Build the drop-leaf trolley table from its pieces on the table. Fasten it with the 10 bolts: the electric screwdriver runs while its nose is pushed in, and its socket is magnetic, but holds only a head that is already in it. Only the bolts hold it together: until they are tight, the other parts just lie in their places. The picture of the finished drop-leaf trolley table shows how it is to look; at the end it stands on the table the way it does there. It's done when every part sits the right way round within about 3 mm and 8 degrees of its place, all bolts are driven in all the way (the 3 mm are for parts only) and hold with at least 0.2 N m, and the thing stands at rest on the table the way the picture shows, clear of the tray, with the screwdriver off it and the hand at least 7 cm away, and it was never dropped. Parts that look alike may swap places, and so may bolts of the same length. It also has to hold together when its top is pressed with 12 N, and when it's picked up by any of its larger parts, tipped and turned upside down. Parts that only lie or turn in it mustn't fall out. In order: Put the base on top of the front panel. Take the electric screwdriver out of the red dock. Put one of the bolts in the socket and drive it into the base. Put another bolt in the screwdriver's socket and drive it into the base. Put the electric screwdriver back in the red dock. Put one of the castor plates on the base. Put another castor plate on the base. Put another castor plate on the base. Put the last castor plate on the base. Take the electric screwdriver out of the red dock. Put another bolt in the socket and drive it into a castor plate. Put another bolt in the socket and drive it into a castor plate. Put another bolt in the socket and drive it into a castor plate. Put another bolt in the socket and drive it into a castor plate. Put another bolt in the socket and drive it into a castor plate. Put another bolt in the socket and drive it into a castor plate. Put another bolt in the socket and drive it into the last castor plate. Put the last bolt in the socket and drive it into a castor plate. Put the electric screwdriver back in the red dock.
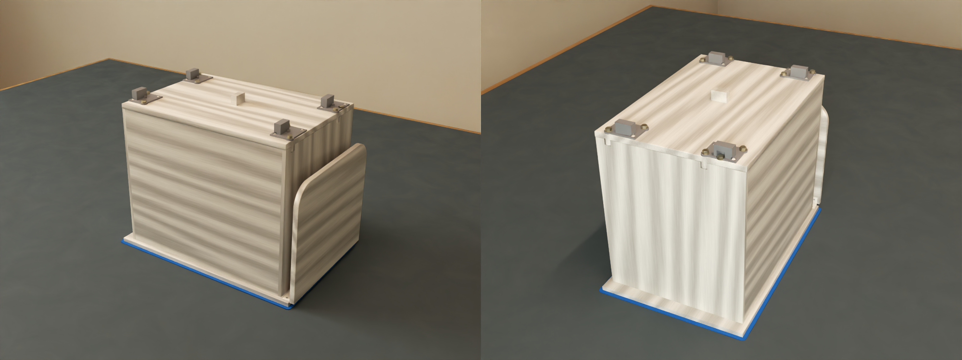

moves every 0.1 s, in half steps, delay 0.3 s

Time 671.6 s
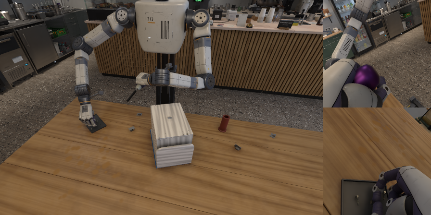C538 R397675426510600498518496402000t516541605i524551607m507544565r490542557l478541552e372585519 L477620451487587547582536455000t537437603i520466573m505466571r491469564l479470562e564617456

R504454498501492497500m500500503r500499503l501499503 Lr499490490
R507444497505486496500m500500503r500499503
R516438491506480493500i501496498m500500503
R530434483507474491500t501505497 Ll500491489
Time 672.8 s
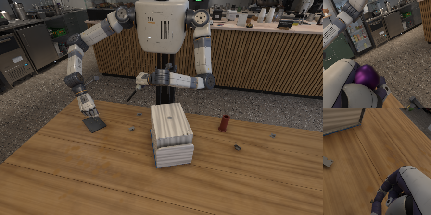C538 R414647419518598512550502413000t519541606i519553608m506544567r490541560l479540554e371579508 L477620451487587547582536455000t537437603i520466573m505466571r491469564l478470562e564617456

R571460468506478493500t501511493i499491494m500501499r500500499l500501499e526504434 Ll501490489
R571460468506476493500i500490494m500501498
R571460468508476492500t502512492i502490493r500501498l500501499
R571462468508476492500i501489493l500500499
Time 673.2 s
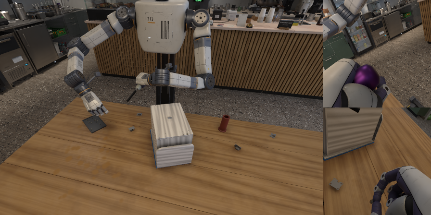C538 R427638412521596519562502422000t518541606i520553608m507544566r490542558l478541553e376581496 L477620451487587547582536455000t537437603i520466573m505466571r491468565l478470562e564617456

R571460468508474492500m500500499
R568462471507474491500l500500499
R561464476507474491500m500500499r500500499 Ll500491489
R550470481506478493500
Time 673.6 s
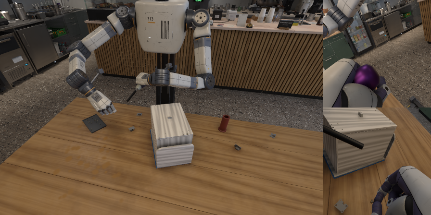C538 R442630406522594528575502434000t518541606i520553608m507545564r490543557l478541552e384582481 L477620451487587547582536455000t537437603i520466573m505466571r491468565l479469562e564617456

R537476484506480493500
R525482493505484496500 Lr498490490
R518486506503490497500 Ll499491489
R513488516
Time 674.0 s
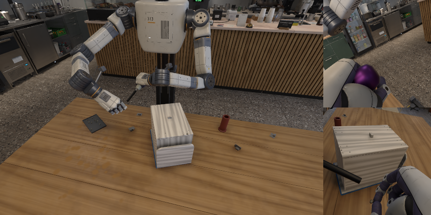C538 R453623402521591536585501447000t519541606i520553608m507545563r490543556l478542551e393581470 L477620451487587547582536455000t537437603i520466573m505466571r491468565l479469562e564617456

R511492521t502513491
R509494520
R505498513e490496507 Li501489481
R502498504
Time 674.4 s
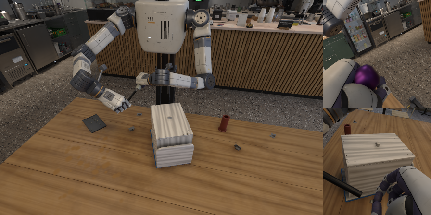C538 R457621403521590539588500453000t519541606i521553608m507545563r490543556l478542551e393581469 L477620451487587547582536455000t537437603i520466573m505466571r491468565l478470562e564617456

Lr499490490
hold
hold
Li502490481l500491488
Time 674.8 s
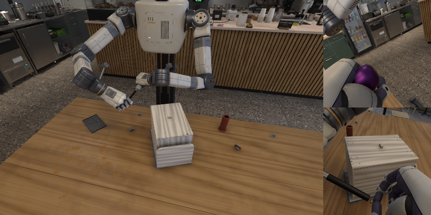C538 R458620405521590539588500453000t519541606i521553608m507545563r490543556l478542551e392580470 L477620451487587547582536455000t536437603i519466573m505466571r491468565l478469562e564617456

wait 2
Lm503491484
R501496502
R501494502 Lr500490489
R501494502
Li502490481
R501498502i501489493
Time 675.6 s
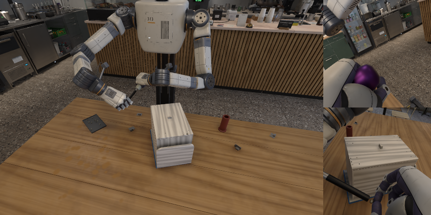C538 R458620405521590539588500453000t519541606i521553608m507545563r490543556l478542551e392580470 L477620451487587547582536455000t536437603i519466573m506466572r491468565l478470561e564617456

R502498504
R504498505 Lm502492484l501491488
Ri502490493 Lr499490490
R503500503
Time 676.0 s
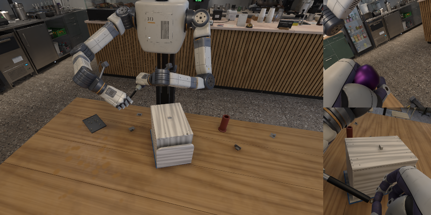C538 R458619406521590539588500453000t518541606i519553608m507545563r490543556l478542551e392580470 L477620451487587547582536455000t536437603i519466573m506466571r491469564l478470561e564617456

R503504501
Li503490481
R501500502
R496494502 Ll500491489
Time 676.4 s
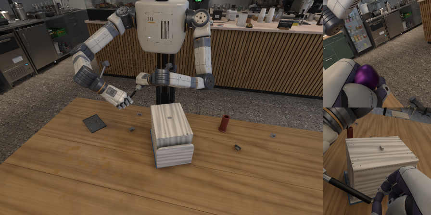C538 R459619406521590539588500452000t519541606i520553608m507545563r490543556l478542551e391580470 L477620451487587547582536455000t536437603i519466573m506466571r491469564l479470561e564617456

R494490502 Lr498490490
R498492501 Lm501491484
R502496499
R506502498
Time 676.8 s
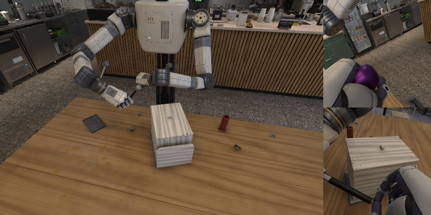C538 R458619406521590539588500453000t519541606i520553608m507545563r490543556l478542551e391580471 L477620451487588547582536455000t537437603i520466573m506466571r491469564l479470561e564617456

R506506499
R502504504 Li502489481
R496500506 Lr499490490
R497498503
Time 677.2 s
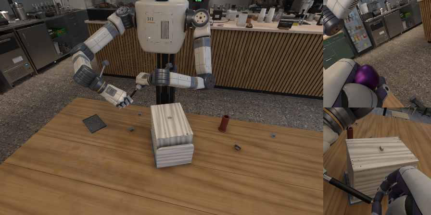C538 R459618406521590539588500452000t519541606i520553608m507545563r490543556l478542551e392580470 L477620451487588546582536455000t537437603i520466573m505466571r491469564l479470561e564617456

R503496501
R506498504
R509498511
R509498516
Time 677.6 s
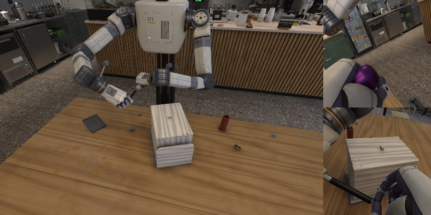C538 R458619407521590539588500452000t518541606i520553608m507545563r490543556l478542551e391580471 L477620451487588547582536455000t537437603i520466573m505466571r491469564l479469562e564617456

R507498517t503513491
R505498513
R506502508
R504500505
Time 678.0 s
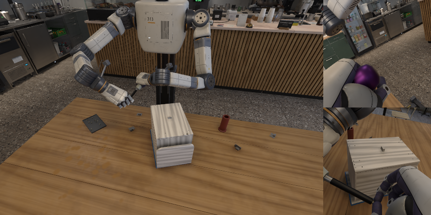C538 R459618408521590538588500452000t518541606i520553608m507545563r490543556l478542551e390580472 L477620452487588546582536455000t537437603i520466573m505466571r491469564l479469562e565617456

R504502505
R503502501
R498502496
R498502494i501489494
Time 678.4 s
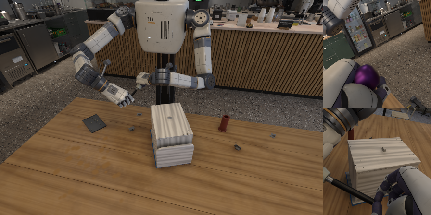C538 R459618408521590538588500452000t518541606i520553608m507545563r490543556l478542551e390580472 L477620452487588546582536455000t537437603i520466573m505466571r491469564l479469562e565617456

R498504494
hold
R499500498 Ll499491489
Lm502491484
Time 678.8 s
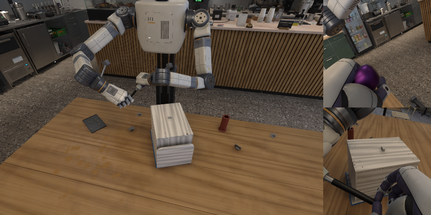C538 R459618407521590539588500452000t518541606i520553608m507545563r490543556l478542551e391581471 L477620451487588546582536455000t537437603i520466573m505466571r491469564l478469562e564617456

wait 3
R500500500t503511493i501491495
Rt501504497i500497498 Ll500491489
Rt500499500i500501500
Rt500497500i501503500
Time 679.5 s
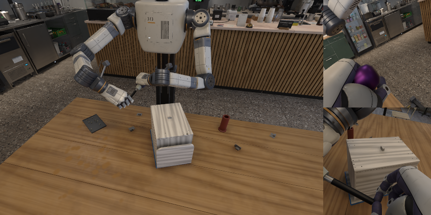C538 R459619407521590539588500453000t518541606i520553608m507545563r490543556l478542551e391580471 L477620451487587547582536455000t537437603i520466573m505466571r491469564l478470561e564617456

Rt500496500i501504500 Li501489481
Ri500504500m500500501r500500501l500500501 Lr500490490
Rt499498500m500499505r500500503l501498503
Ri499501500m500500506r500499503l501498505
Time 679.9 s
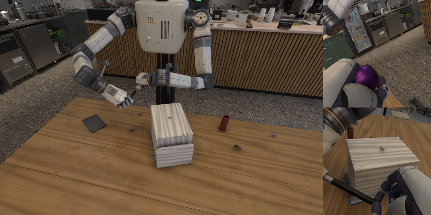C538 R459619407521590539588500452000t518539606i520555608m507545563r490543556l478542551e391581471 L477620451487587547582536455000t537437603i520466573m505466571r491469564l478470562e564617456

Rt499497500i498503500m500500506r500498506l501499503 Lr499490490
Rm500500506r500499504l500500502
Rt500497500m500499505r500500504l500500502 Li502489481l501490489
Rr500500502
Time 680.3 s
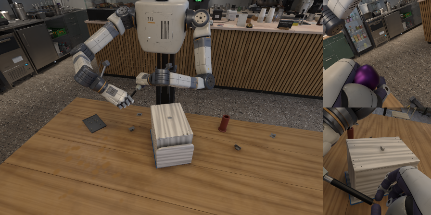C538 R459619407521590539588500453000t518537606i519558608m507544568r490542559l478540555e391580471 L477620451487587547582536455000t536437603i519466573m505466571r491469564l478470562e564617456

Rr500500502
Rr500500502l500500502
R498502496m500500501r500500502 L501498502
R493498490 L505494513l499489488
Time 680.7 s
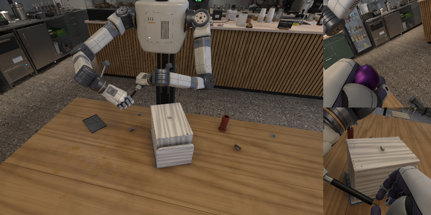C538 R459619407521590539588500453004t518533606i518561608m507543573r490541564l478540557e391580471 L477620451487587547582536455000t536437603i519466573m505466571r491468564l479469562e564617456

R490494481r500499501l501500501 L513492525
R490490481497500499500 L514488522504498498500
R493490488494502501500 L512486512510496498500i503490481l499489488
R494490496488504498500 L509480496519492498500
R496490502484504498500 L508476488525488498500
